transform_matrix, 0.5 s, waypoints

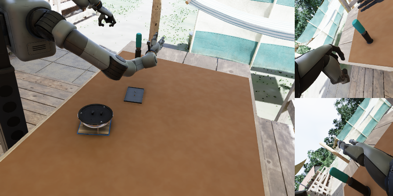R 702 -146 965, 18 98 8, 98 -18 3, 48, tips 71 86 87, 34 146 92, 6 157 97, -22 148 93. L 600 147 984, 6 16 -99, -95 31 0, 17, tips 17 -23 108, 26 -69 109, 6 -44 75, -13 -40 67. Base. Camera -314 -1147 1478, 61 57 -55, 72 -68 10
right matrix: -0.045 0.983 0.179 0.702 -0.069 -0.182 0.981 -0.146 0.997 0.032 0.076 0.965; gripper: 0.048; thumb: 0.071 0.086 0.087; index: 0.034 0.146 0.092; middle: 0.006 0.157 0.097; ring: -0.022 0.148 0.093
left matrix: -0.302 -0.951 0.057 0.600 -0.938 0.308 0.161 0.147 -0.171 -0.005 -0.985 0.984; gripper: 0.017; thumb: 0.017 -0.023 0.108; index: 0.026 -0.069 0.109; middle: 0.006 -0.044 0.075; ring: -0.013 -0.040 0.067
base: 0.000 0.000 0.000

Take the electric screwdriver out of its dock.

right matrix: 0.019 0.967 0.256 0.700 -0.007 -0.256 0.967 -0.121 1.000 -0.020 0.002 0.944; index: 0.034 0.146 0.093; ring: -0.022 0.147 0.093
left matrix: -0.302 -0.951 0.057 0.600 -0.938 0.308 0.162 0.147 -0.172 -0.005 -0.985 0.984
